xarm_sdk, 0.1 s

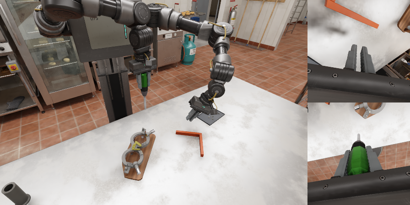R 393 79 266, 0 0 -100, 18 -98 0, 33. L 491 290 65, -17 -46 -87, -31 -81 49, 10. Base. Camera 1018 -119 642, -75 29 -59, 38 93 -2
right.set_servo_cartesian([392.7, 78.6, 266.0, 179.9, 0.1, 10.1])
right.set_gripper_position(254)
left.set_servo_cartesian([491.2, 289.7, 64.9, 150.8, -0.3, -20.9])
left.set_gripper_position(77)
base.move(0.0, 0.0, 0.0)

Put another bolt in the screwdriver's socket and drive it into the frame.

right.set_servo_cartesian([392.6, 78.6, 266.6, 179.9, 0.2, 10.3])
right.set_gripper_position(9)
left.set_servo_cartesian([483.6, 343.3, 62.5, 156.7, 11.3, -9.8])
base.move(-0.1, 0.0, 0.0)
